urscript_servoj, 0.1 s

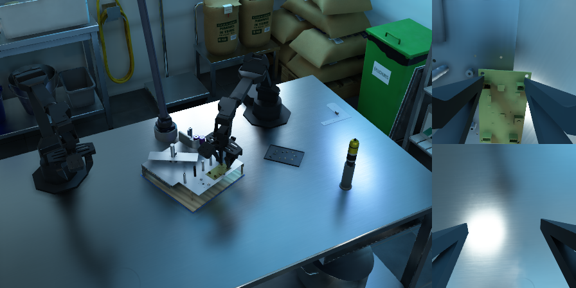R joints 10 -18 113 0 85 10, 322 -425 200, 0 0 -100, 1 100 0, 66. L joints 48 33 62 0 85 -21, 402 88 114, 0 1 -100, 93 36 0, 36. Camera 1635 -504 1308, -71 32 -63, 42 91 -1
servoj([0.1687, -0.3061, 1.9705, 0.0023, 1.4748, 0.1790]) # right
rq_move(0) # right
servoj([0.8436, 0.5842, 1.0780, -0.0066, 1.4870, -0.3641]) # left
rq_move(116) # left

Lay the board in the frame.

servoj([0.8793, 0.5971, 1.0986, -0.0066, 1.4526, -0.3329]) # left
rq_move(134) # left
